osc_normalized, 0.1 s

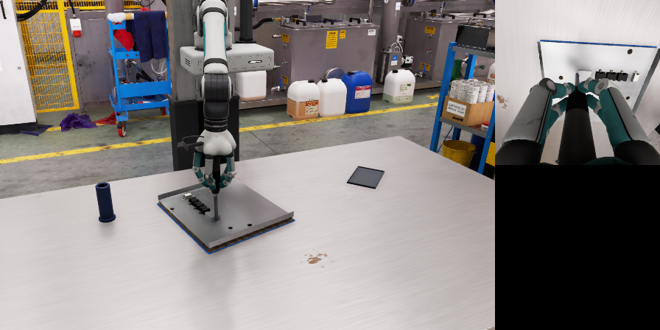R 704 -211 139, 1 -4 -100, -78 62 -3, 22, tips 0 -21 146, 18 -10 146, 13 13 145, -8 16 145, -19 -2 145. Base. Camera 1704 -528 650, -85 35 -40, 38 93 0

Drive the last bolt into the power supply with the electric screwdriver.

[-0.003, 0.001, -0.006, 0.000, 0.000, 0.000, 0.91, 0.000, 0.000, 0.000, 0.013, -0.008, 0.016, 0.011, 0.002, 0.007, 0.000, 0.016, 0.007, -0.023, 0.008, 0.019, 0.000, 0.000, 0.000]
